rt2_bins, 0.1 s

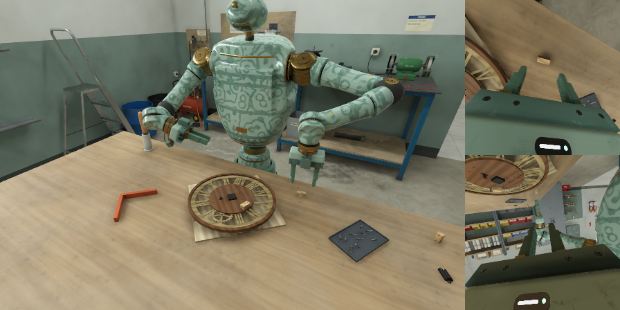R 445 5 191, -32 88 -35, -93 -36 -6, 25. L 360 360 76, 0 1 -100, -20 98 1, 62. Base. Camera 1098 507 578, -75 -45 -49, -50 86 -1

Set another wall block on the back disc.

0 128 128 128 128 128 128 197 127 128 127 128 128 128 150 128 128 128
